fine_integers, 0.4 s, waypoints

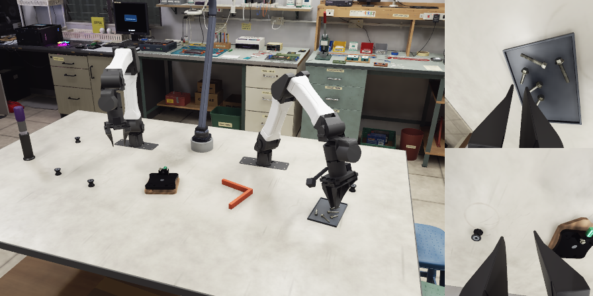R 316 -218 126, 16 13 -98, -61 79 0, 40. L 376 609 49, 10 30 -95, -60 -74 -30, 16. Camera 1578 656 777, -86 -30 -41, -33 94 -1
31634,-21750,12632,-9554,27851,1033,4001,37588,60893,4939,-26693,9168,32,1569

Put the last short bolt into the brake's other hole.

31634,-21749,12632,-9543,27853,1033,4001,37705,61153,1887,-26840,9344,251,1269
